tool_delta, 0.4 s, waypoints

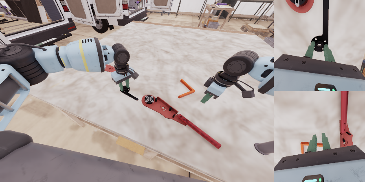R 347 380 273, 0 100 0, -74 0 -67, 18. L -74 401 377, -1 100 0, -78 -1 -62, 31. Base. Head 10 49. Camera 488, 0 76 65, 100 0 0

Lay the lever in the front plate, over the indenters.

R500500500 L605423501501501494469 B500500500
